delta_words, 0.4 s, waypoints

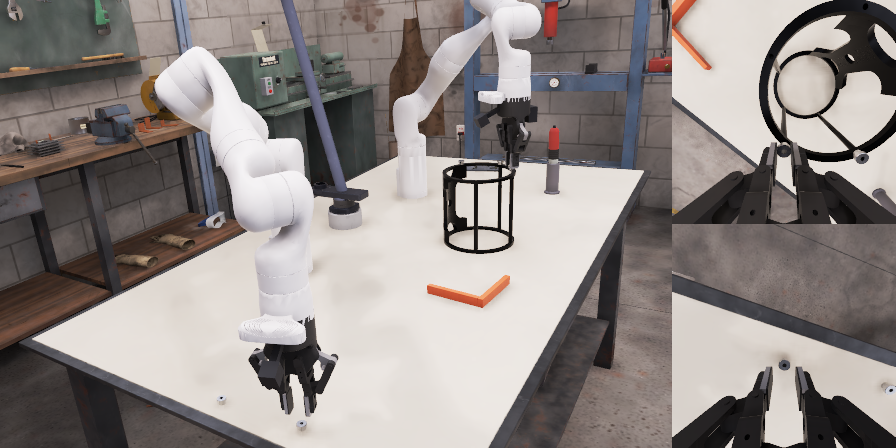R -99 530 723, 0 100 0, -97 0 25, 26. L 401 357 1377, 0 100 0, -20 0 98, 15. Camera 588, -3 34 94, 100 8 0

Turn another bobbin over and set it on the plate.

R down 4 tipaway 0 L right 0 tipaway 0 close 7
